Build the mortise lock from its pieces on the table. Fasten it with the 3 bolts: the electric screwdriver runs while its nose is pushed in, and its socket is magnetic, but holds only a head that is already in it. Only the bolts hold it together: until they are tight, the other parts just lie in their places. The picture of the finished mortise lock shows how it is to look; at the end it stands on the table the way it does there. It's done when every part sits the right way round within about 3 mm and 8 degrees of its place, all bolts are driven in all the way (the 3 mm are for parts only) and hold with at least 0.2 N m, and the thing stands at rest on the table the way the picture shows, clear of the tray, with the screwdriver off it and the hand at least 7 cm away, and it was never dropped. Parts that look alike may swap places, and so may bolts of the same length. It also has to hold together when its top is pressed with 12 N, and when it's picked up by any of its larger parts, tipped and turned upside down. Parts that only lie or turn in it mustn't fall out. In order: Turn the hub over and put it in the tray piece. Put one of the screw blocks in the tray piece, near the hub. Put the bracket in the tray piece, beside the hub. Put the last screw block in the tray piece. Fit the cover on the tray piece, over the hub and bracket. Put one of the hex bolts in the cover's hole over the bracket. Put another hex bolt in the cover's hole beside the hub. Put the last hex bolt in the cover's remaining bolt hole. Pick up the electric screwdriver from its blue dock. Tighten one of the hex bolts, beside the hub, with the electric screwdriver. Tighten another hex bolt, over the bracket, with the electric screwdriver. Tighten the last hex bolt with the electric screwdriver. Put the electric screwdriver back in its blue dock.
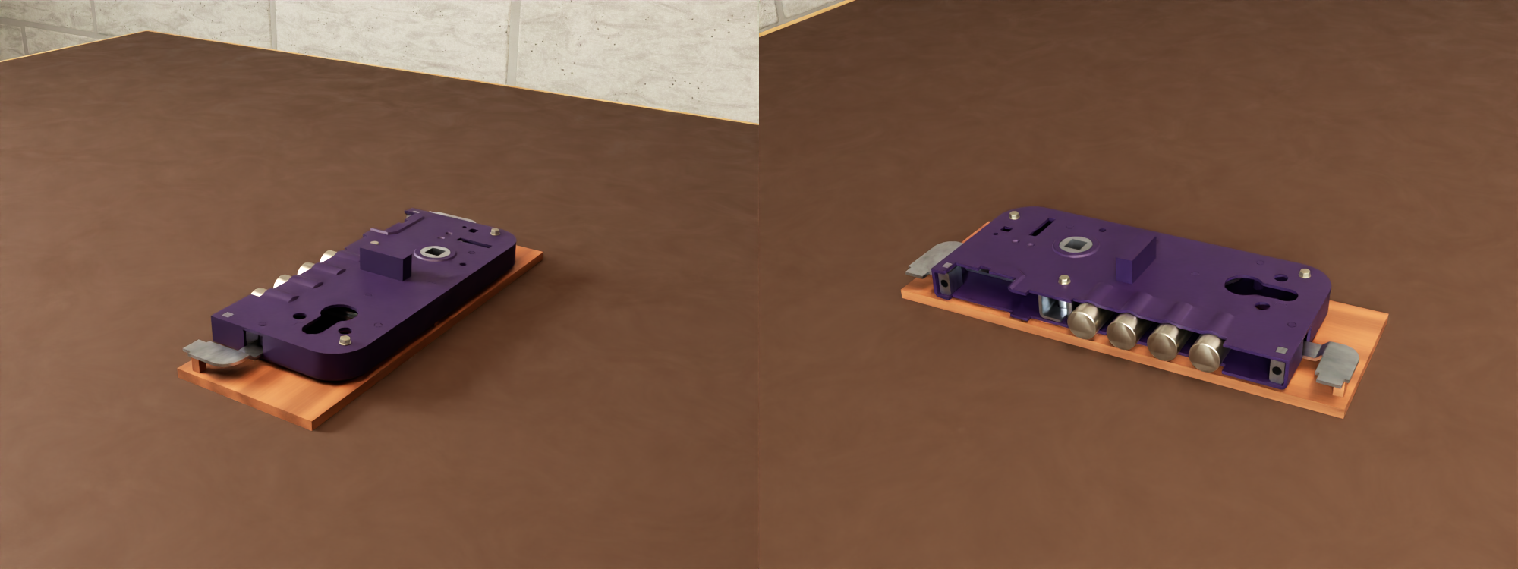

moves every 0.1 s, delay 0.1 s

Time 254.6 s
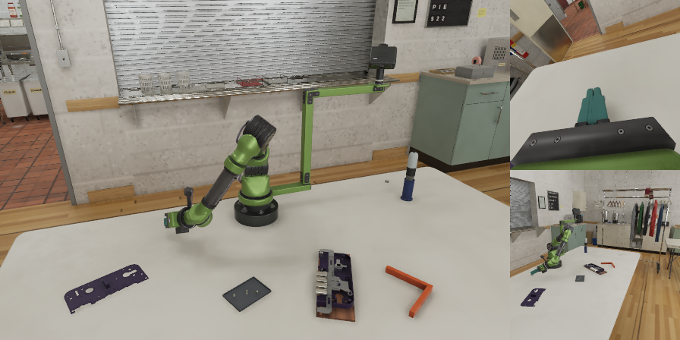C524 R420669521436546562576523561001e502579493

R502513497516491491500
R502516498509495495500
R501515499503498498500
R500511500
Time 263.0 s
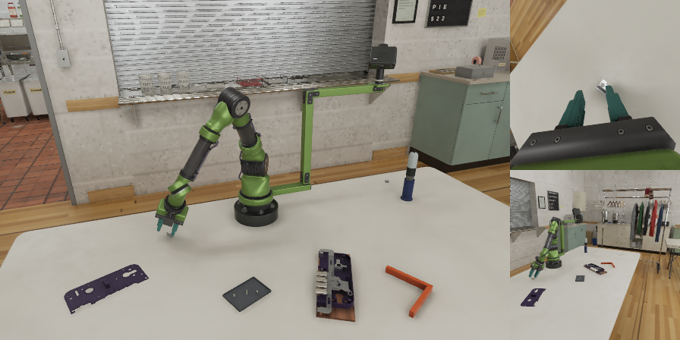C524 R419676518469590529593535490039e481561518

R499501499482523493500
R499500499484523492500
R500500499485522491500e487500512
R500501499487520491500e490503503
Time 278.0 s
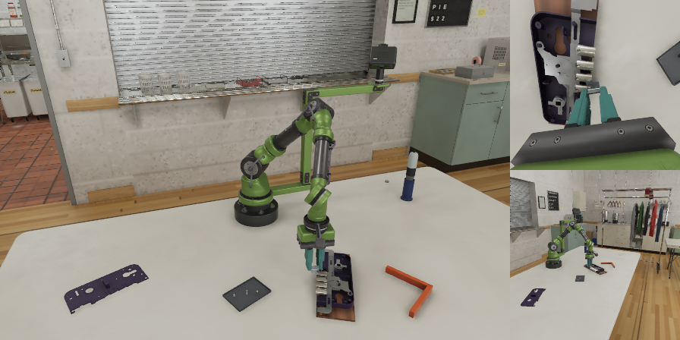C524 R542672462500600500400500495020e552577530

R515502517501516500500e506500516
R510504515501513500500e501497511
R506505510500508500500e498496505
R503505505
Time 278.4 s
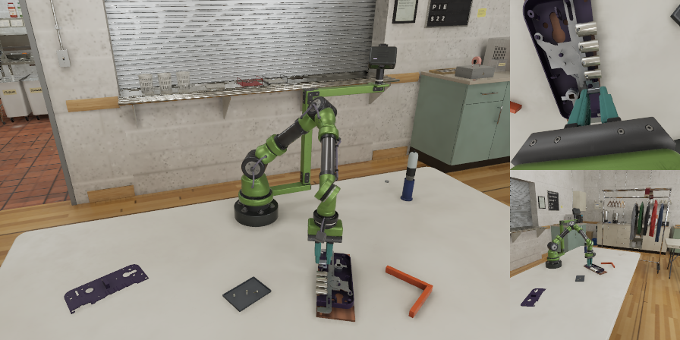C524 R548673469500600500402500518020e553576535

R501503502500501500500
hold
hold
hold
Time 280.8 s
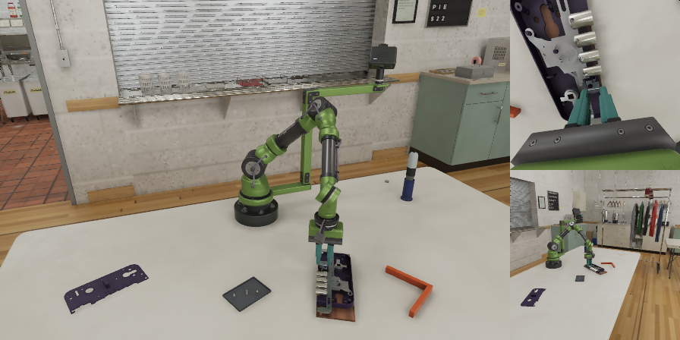C524 R548676469500600500402500521020e554577535

hold
R500502500
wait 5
R499502500
hold
R498501500
R498501501
hold
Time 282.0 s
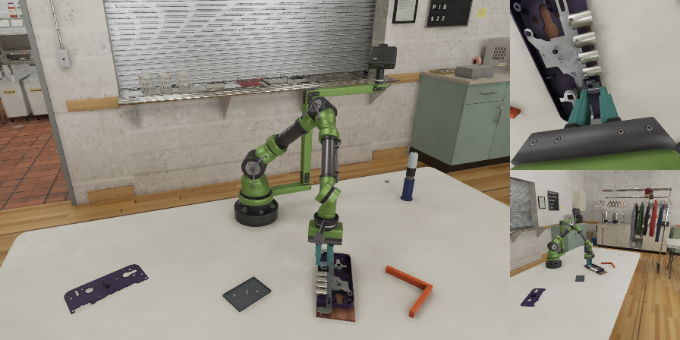C524 R548676469500600500402500521020e554577535

hold
R499502500
R500503500
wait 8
R500502499
hold
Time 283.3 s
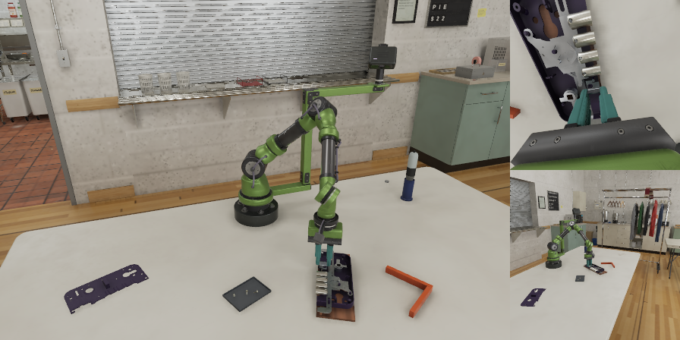C524 R548676469500600500402500521020e553577535

R500501498
R501501498
R502501499
R502500500
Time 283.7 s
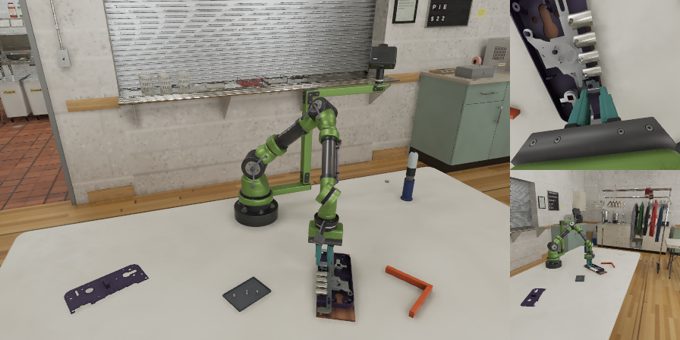C524 R548676469500600501402500521020e554577534

R502500501
hold
R501500502
R500500502
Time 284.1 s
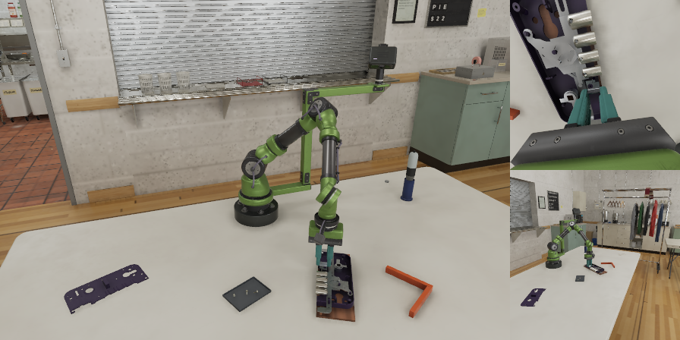C524 R548676469500600500402500521020e554577535

R499500501
R498500501
R498500500
R499500499
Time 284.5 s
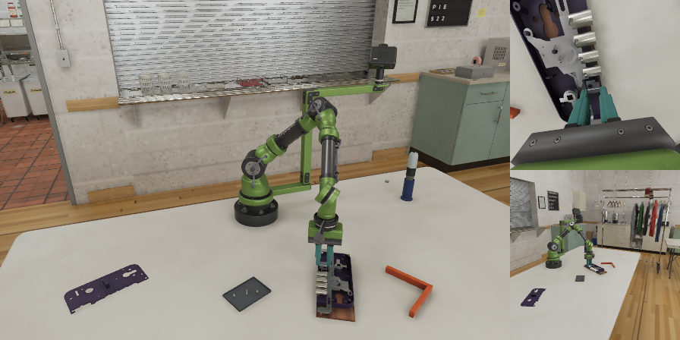C524 R548676469501600500402501521020e554577535

hold
R501500500
R501501500
hold
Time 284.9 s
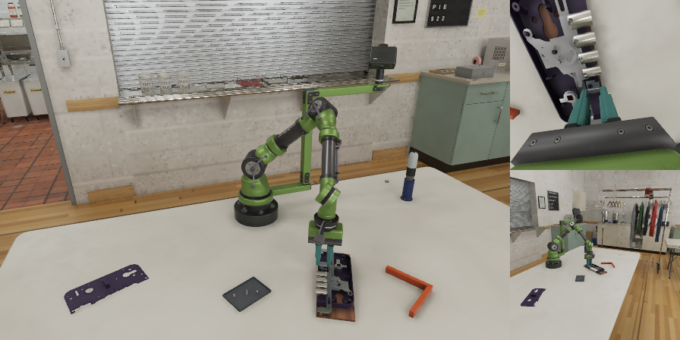C524 R548676469500600500402500521020e554577535

R500501500
hold
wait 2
Re505505502
hold
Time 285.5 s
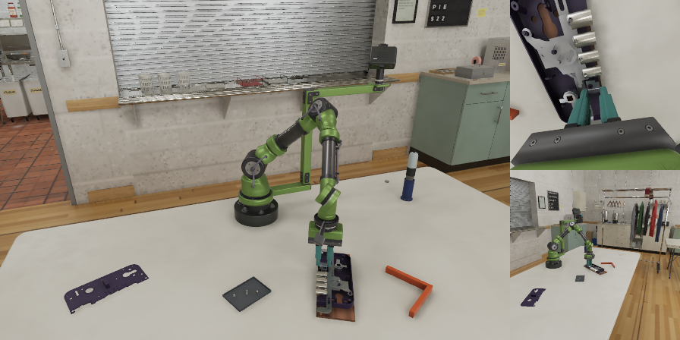C524 R548677469500600500402500521020e555578535

hold
R500502500
R500504500
R500506500
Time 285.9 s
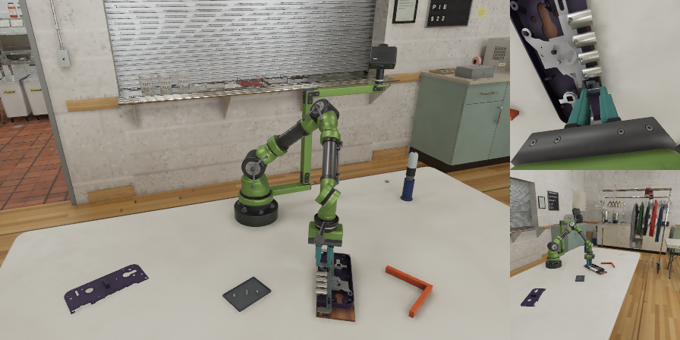C524 R548677469500600500402500521020e555579535

R500506500
R500505500
R500504500
hold
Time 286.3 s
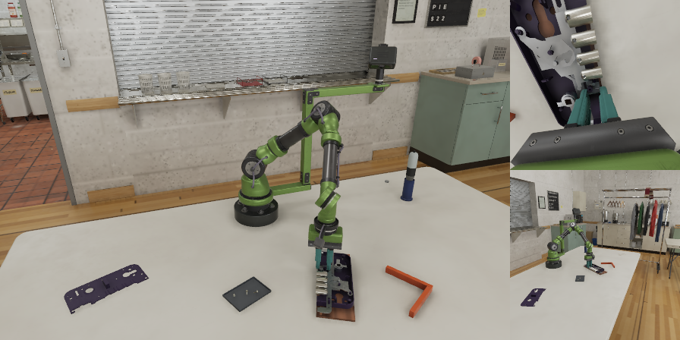C524 R548680469500600500402500521020e556580534

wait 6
R500501500500500500515
R500501500500500500505
hold
hold
hold
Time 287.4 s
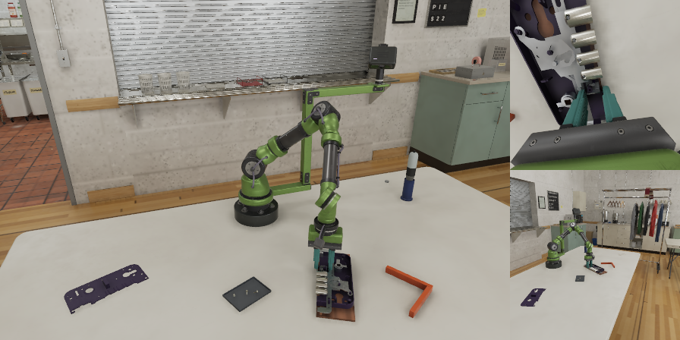C524 R548680469500600500402500521034e556580534

hold
hold
R500498500
R500495500
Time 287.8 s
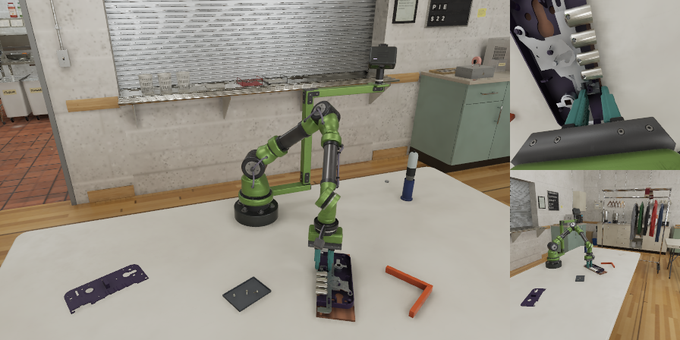C524 R548680469500600500402500521025e556580534

R500492500
R500489500
R500489500
R500491500
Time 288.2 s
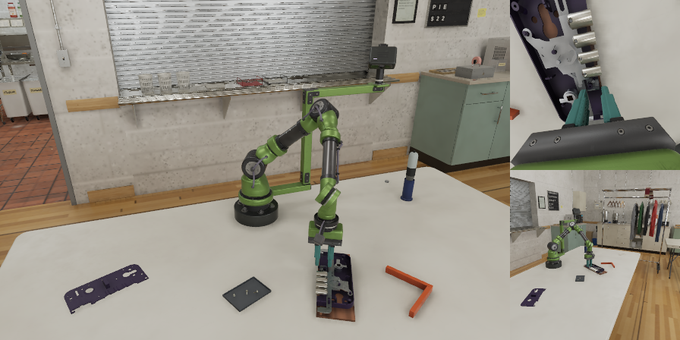C524 R548675469500600500402500521025e555578536

R501494500
hold
hold
hold
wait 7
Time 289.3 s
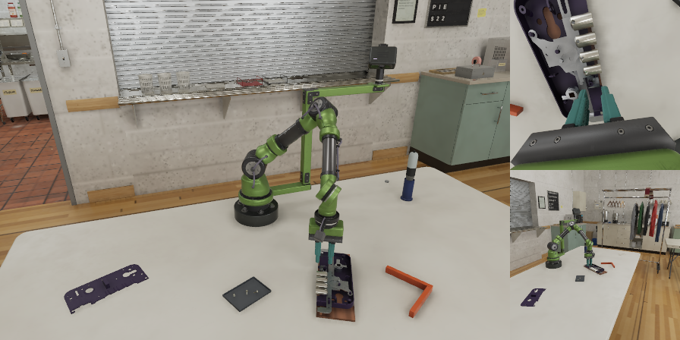C524 R548674469500600500402500521025e554577536

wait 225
R499497500
R500492501500499500506
R503487504500496500500e486485503
R508485507500492500500e478478503
R516487514501485499500e474476505
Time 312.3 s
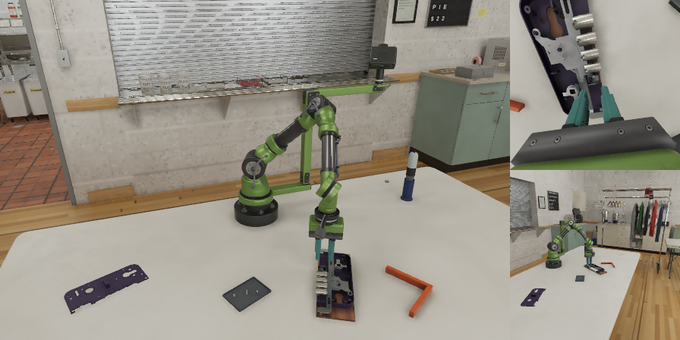C524 R549670470500600500401500517025e549571538

R524491521501477499500e475479506
R527495526501473499500e476482505
R528497527502472499500e478485502
R528497527502472499500e479488499
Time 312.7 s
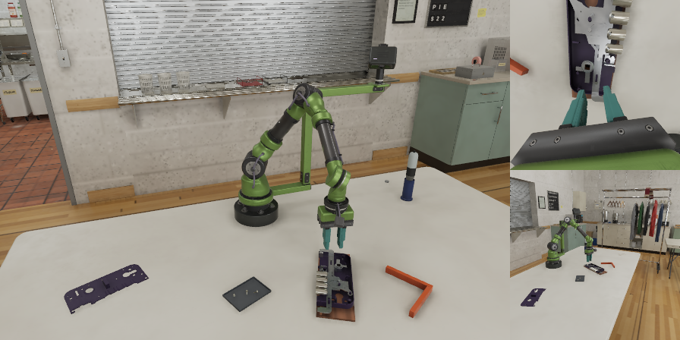C524 R558667478501600502401501487031e541565540

R529496528501471498500e481490498
R530497528501471498500e485493497
R530498528501472498500e491496497
R529498528501472498500
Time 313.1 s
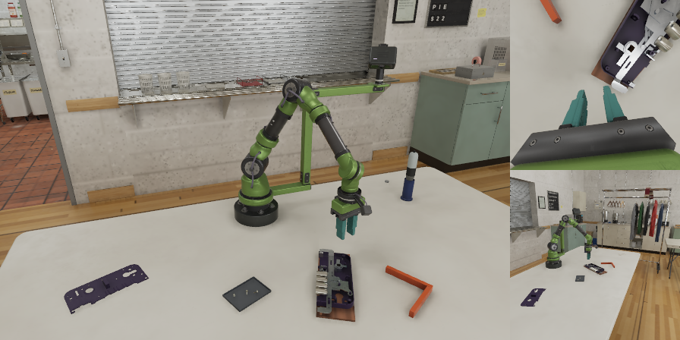C524 R570665491502600504416504446031e533560539

R529498528501471498500e499500499
R529497528501471497500
R528496527501472497500
R527497529501472497500
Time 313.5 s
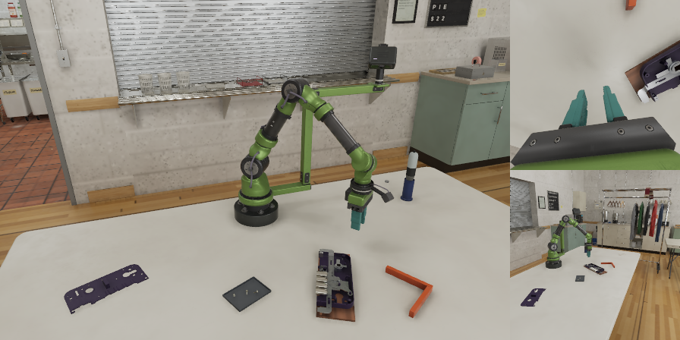C524 R584664505503600506451507413031e533560539

R526499531501472497500e502502497
R524500536502472496500
R521500539503472495500
R519501544504472494500
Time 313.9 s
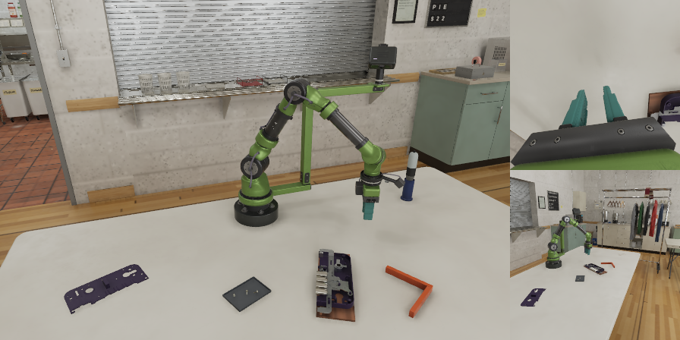C524 R595663519504599510492510401031e534561539

R519501546504473493500
R518502547504473492500
R518503546504473492500e505504497
R518503546504473491500
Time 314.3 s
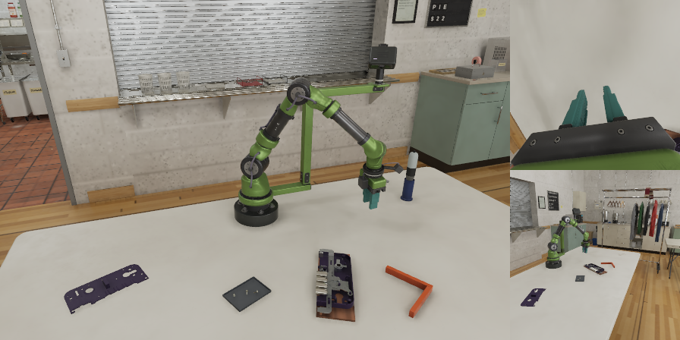C524 R602664537508598517530514406031e536562540

R518501545503473490500
R517501546502474490500
R516501547502474490500
R517502547503475489500
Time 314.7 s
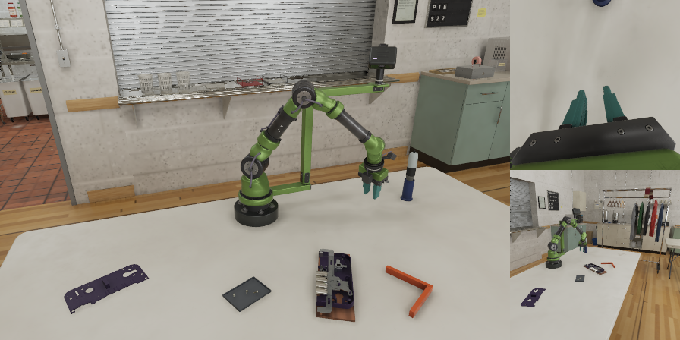C524 R610665560513595527570510429031e541565540

R519502546503477489500e515512496
R520502543503483491500e518515493
R521503539504490493500
R522504538506495494500e520517499
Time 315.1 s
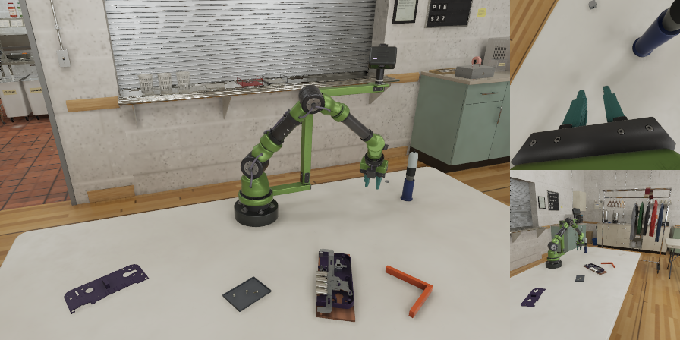C524 R617666577517592535588502453031e546569539

R523505537507498495500e521521496
R524506535507500496500e522523497
R523507535507501497500e522524500
R522508534506501497500e521526501
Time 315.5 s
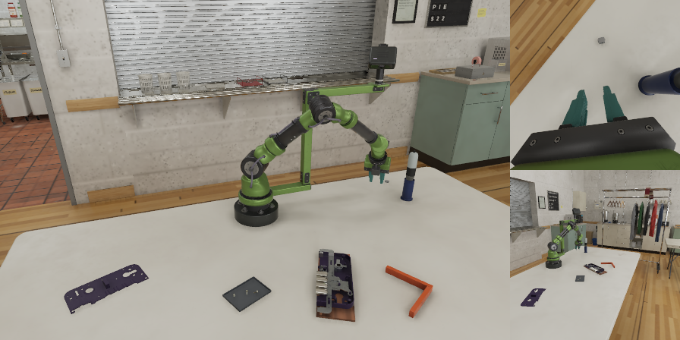C524 R628668596522587545590500457031e558580539

R522508531506501497500
R521508526e518525505
R519508521502500499500
R517508517e514523507
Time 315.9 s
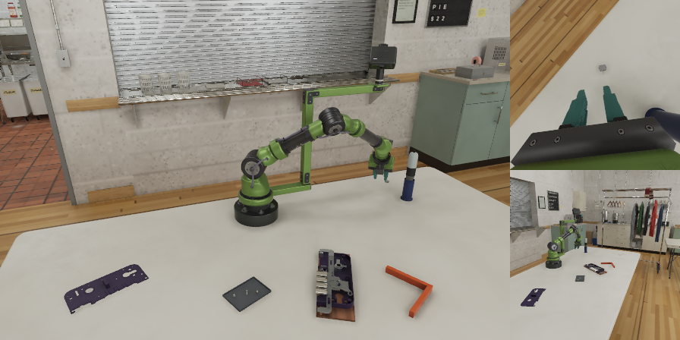C524 R638672609524583551590500457031e566591542

R517509514
R516508514e511522509
R515508513e511525505
R512506510e509524501
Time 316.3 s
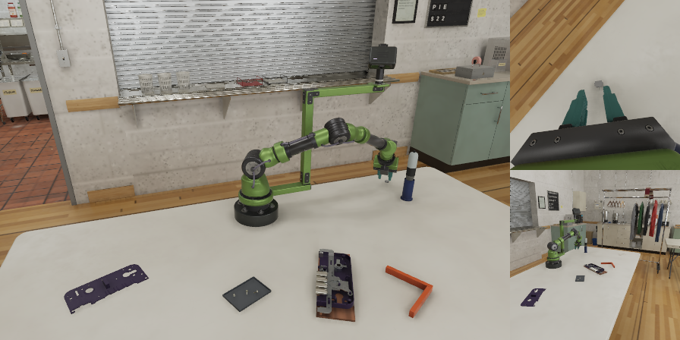C524 R645675615524582551590500457031e571602545

R509504506
R505502503e503509499
hold
hold
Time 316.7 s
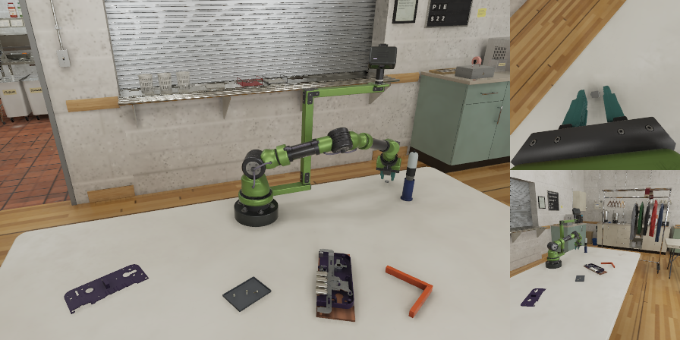C524 R648677618525582551590500457031e573607545

hold
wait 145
R500501500
R501504502501500500500
R502508505
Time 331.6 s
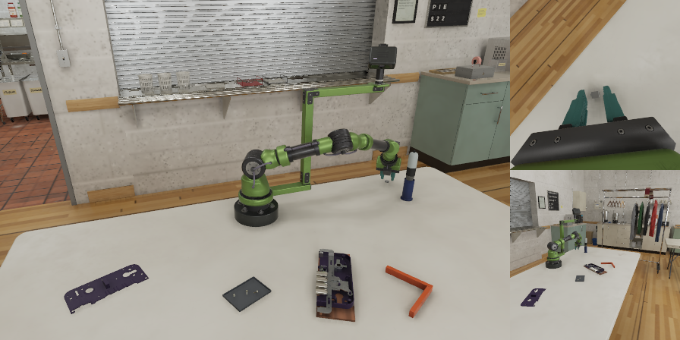C524 R648677618525582551590500457031e573607545

R501509506
R501508506
R502505504
R501504503
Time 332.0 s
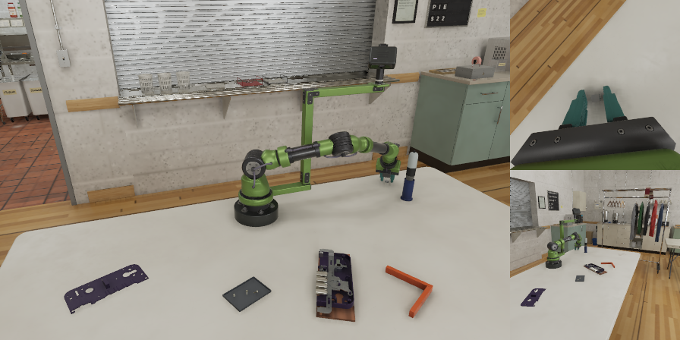C524 R648680620525582552590500457031e574610547

hold
hold
hold
hold
Re501509495
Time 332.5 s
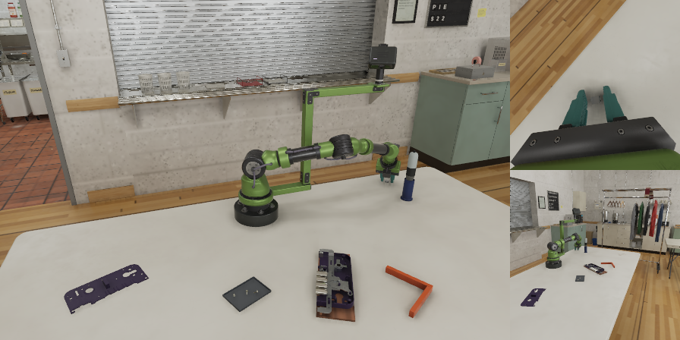C524 R649681620525582552590500457031e574612546

hold
R500503501
R500502501
R500501501
R500501501501500500494
hold
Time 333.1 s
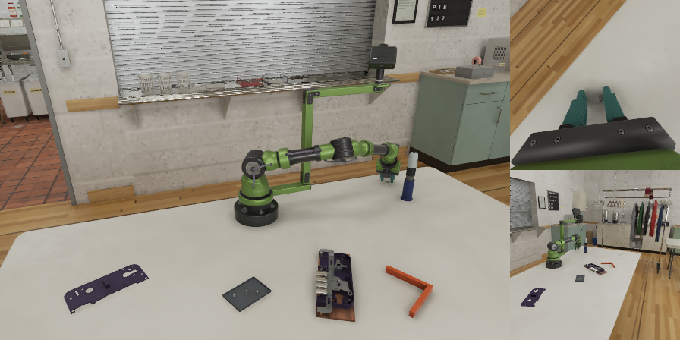C524 R649681620525582552590500457031e574614545

R500501501500500500500
hold
R499501501500500500494
hold
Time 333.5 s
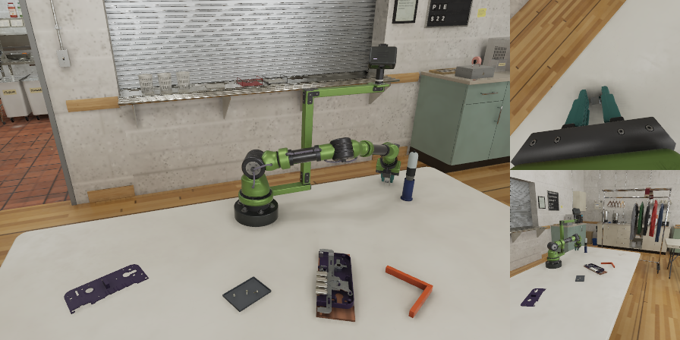C524 R649681621525582552590500457020e574614545

R500501500500500500494
hold
hold
hold
R500501500500500500494
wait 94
R499499500
R498496499
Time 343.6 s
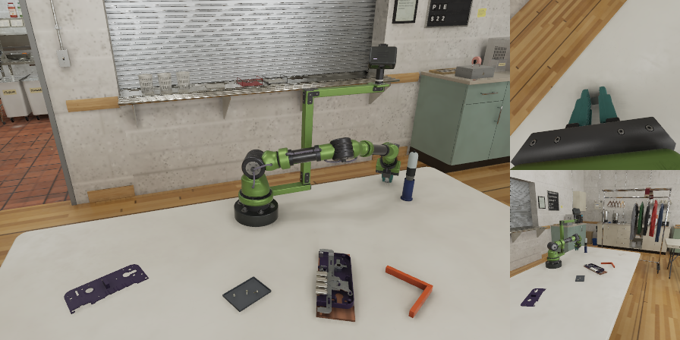C524 R649681621525582552590500457018e574614545

R496491496
R493487492
R488486488
R483487482
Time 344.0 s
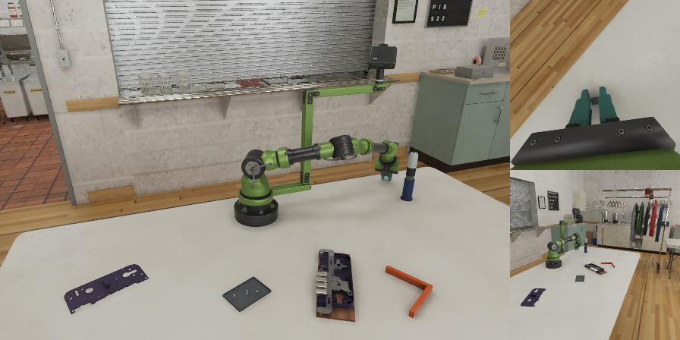C524 R646677618525582552590500456018e572608540

R479489477
R477490474
R475491471
R475492468499500501500
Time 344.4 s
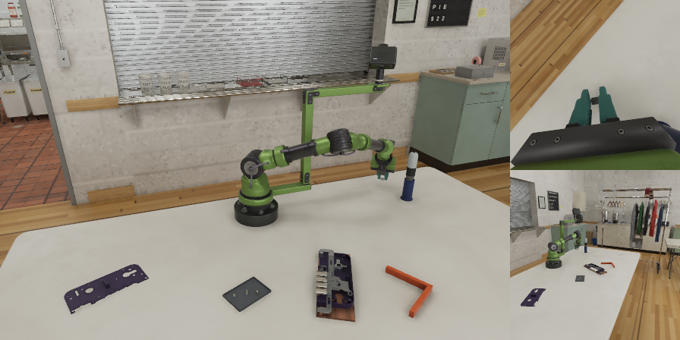C524 R637672608526582552590500456018e566599528

R475493466498500502500
R475494464e478487471
R475495463498499502500
R475495462497499502500
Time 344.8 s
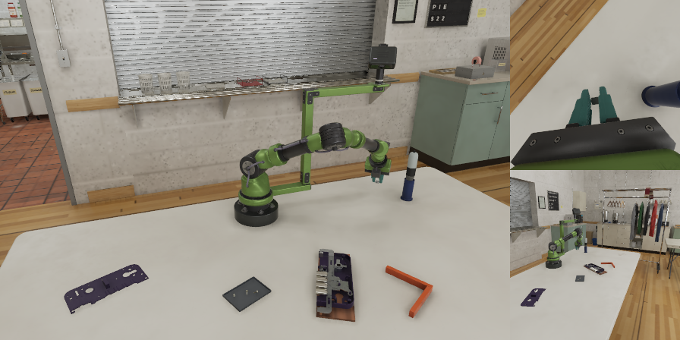C524 R626669592525583550590500456018e556592515

R475496461498501501500
R475498459498503501500e469490474
R477500457499505501500
R478501456499508501500
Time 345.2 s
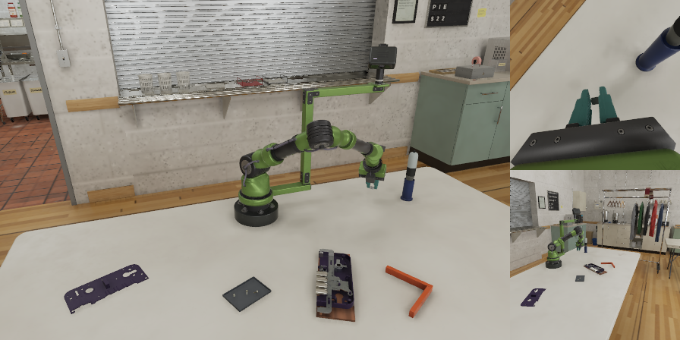C524 R615667575525585547589500454018e542586504

R479502455499509500500
R479502455500510500500
R479502455500510500500e462495483
R479502456500510500500
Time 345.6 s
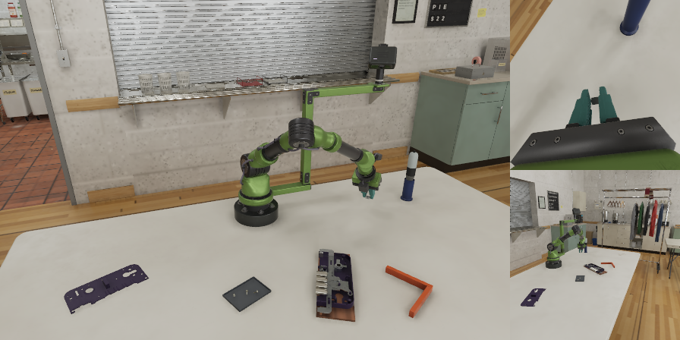C524 R606668555531585543581500441018e526582496

R478502456500510500500
R477503456501510499500
R477503457501510499500
R478502457501509499500e461505491
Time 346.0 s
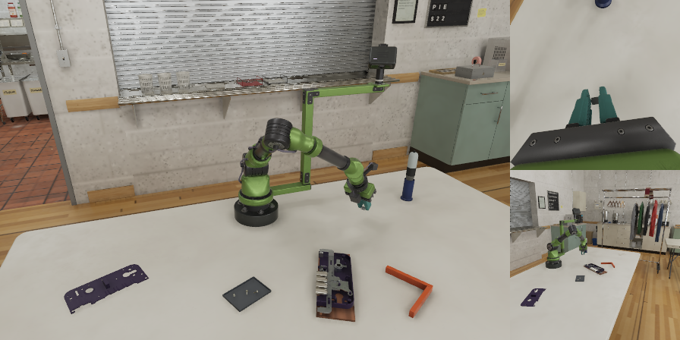C524 R596669535539584538571499430018e508582491

R478502456501509499500
R478502456501510499500e461509494
R480503458501510499500
R482505460501509499500
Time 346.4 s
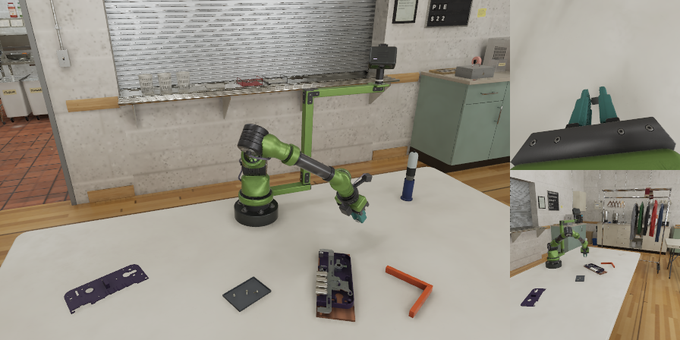C524 R587670516546583533560499420018e491585488

R486510468501507500500
R490516480501504500500
R495517490
R499514497500501500500
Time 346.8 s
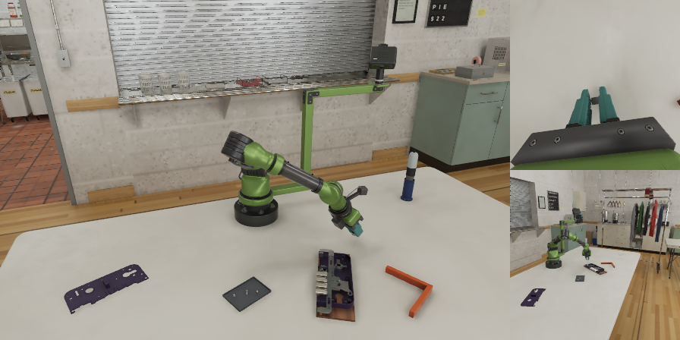C524 R582674505549582531553500415018e486589487

R500509500
hold
hold
hold
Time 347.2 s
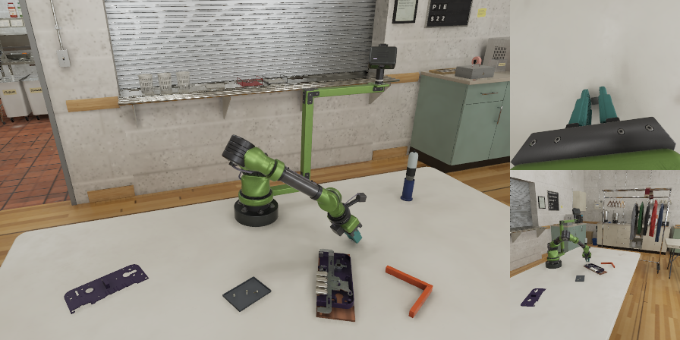C524 R582678504549582530552500415018e487590486

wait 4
R501503500
R501505500499501500500
R501506500
R501505500
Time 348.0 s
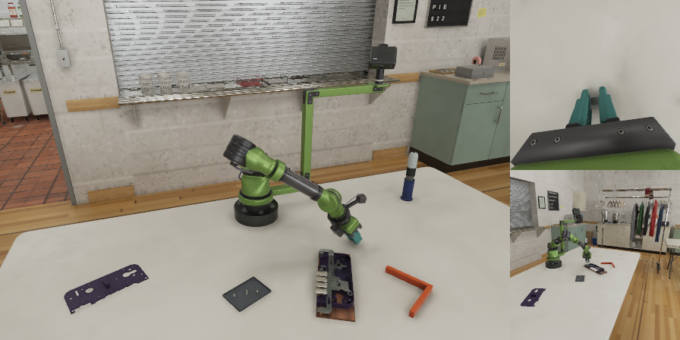C524 R582680504549582529552499414018e488590486

R500504500500500501500
hold
R500502500
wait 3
Re510487507
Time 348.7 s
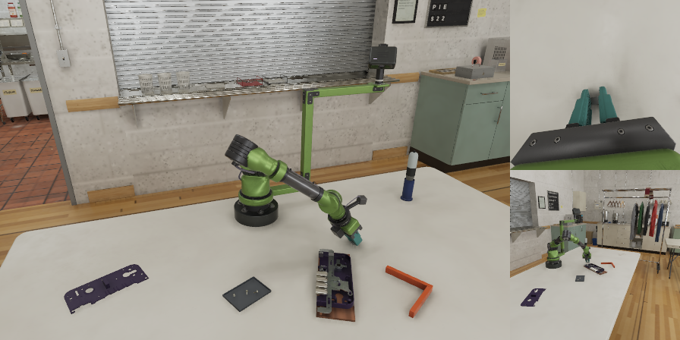C524 R582681504549582529552500414018e489590485

hold
hold
R500502500500500500514
hold
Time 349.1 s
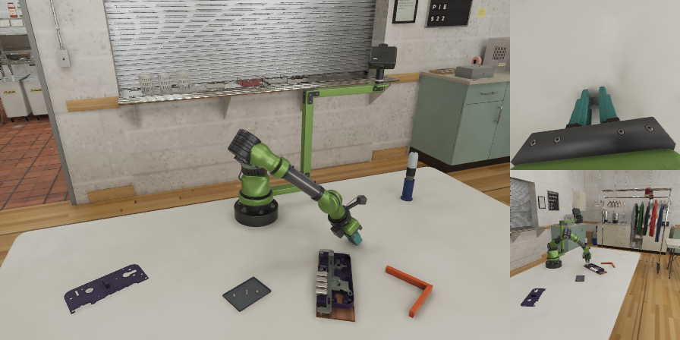C524 R582681504549582529552500414018e491587487

hold
hold
hold
hold
